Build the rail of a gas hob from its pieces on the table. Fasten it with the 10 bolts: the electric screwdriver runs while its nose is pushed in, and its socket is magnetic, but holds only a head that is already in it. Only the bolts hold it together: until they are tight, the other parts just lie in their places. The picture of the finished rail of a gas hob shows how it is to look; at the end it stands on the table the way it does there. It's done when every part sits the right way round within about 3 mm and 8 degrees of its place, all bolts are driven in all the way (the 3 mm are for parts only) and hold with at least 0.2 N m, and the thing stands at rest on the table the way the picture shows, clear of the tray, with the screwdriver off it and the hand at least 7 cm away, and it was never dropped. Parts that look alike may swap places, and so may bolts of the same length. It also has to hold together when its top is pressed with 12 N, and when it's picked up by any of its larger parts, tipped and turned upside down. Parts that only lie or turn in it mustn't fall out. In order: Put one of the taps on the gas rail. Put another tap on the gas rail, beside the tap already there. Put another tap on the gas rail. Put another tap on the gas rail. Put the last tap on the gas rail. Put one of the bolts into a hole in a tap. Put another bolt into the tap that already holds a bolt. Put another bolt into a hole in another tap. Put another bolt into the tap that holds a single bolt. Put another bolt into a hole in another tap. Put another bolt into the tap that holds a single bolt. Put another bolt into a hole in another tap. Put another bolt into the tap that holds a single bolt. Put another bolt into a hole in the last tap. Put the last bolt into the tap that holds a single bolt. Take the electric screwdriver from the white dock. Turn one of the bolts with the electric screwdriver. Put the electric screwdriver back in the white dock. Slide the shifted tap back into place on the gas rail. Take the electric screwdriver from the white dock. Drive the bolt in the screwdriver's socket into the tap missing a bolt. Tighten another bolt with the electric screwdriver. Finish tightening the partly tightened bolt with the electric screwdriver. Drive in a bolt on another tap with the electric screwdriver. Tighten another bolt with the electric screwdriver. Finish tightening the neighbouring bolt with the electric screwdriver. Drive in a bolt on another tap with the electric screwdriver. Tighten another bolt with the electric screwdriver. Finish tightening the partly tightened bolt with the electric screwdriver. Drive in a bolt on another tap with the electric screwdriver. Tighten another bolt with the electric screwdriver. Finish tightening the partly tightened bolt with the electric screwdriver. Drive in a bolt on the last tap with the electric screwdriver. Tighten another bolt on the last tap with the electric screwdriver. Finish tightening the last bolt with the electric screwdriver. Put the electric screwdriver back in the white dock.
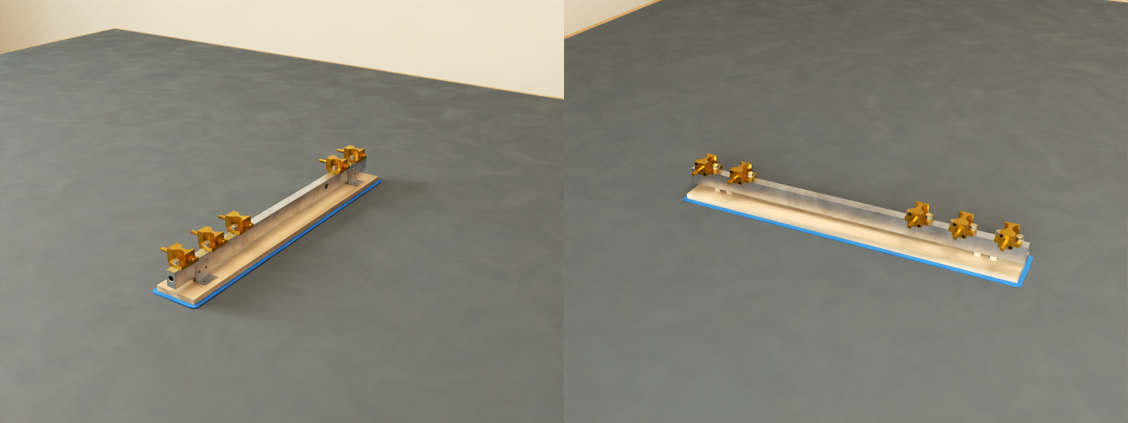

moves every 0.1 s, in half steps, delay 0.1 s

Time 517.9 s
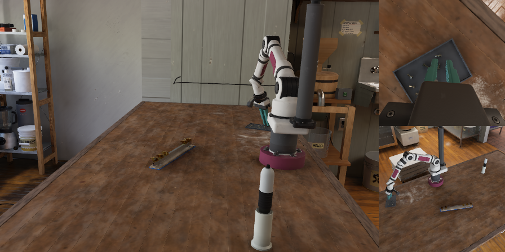C515 R608614700533593518551499414016

hold
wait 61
R499496501499488501500
R497490500499468504500
R496488501499448504500
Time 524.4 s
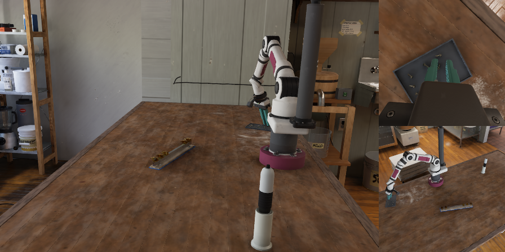C515 R608614700532593519554499416016

R494492500496438504500
R494494500494436503500
R496496501494440503500
R494500500494444503500
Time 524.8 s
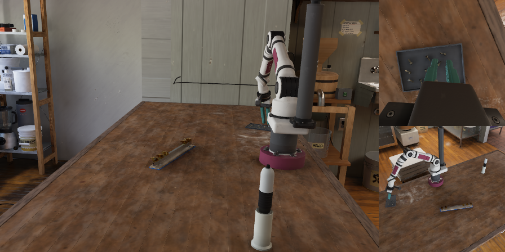C515 R607612700519594527583499445016

R494500500493446501500
R494498500494446500500
R496498499494446500500
R496500499494444500500
